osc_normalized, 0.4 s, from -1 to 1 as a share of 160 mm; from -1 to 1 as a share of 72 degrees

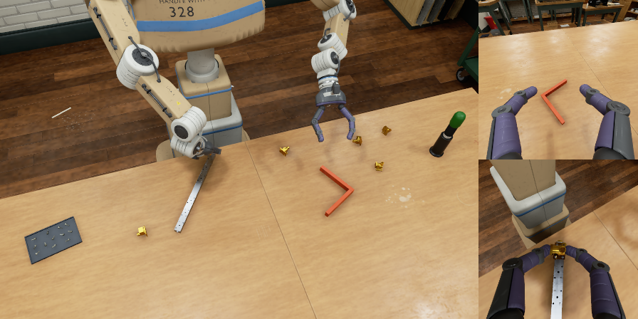R 346 -63 63, -46 33 -82, 55 84 2, 19, tips 0 -18 145, 0 17 146. L 499 299 187, 87 -16 -47, -18 -98 0, 70, tips 0 44 146, 0 -43 147. Base. Camera 1156 -205 1131, -56 17 -81, 28 96 1

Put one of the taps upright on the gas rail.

[0.002, 0.017, -0.103, -0.007, 0.015, -0.025, 0.93, 0.000, 0.000, 0.000, 0.000, 0.000, 0.000, 0.000, 0.000, 0.000, 0.000, 0.000, 0.000, -0.12, 0.000, 0.000, 0.000, 0.000, 0.000, 0.000, 0.000, 0.000, 0.000]
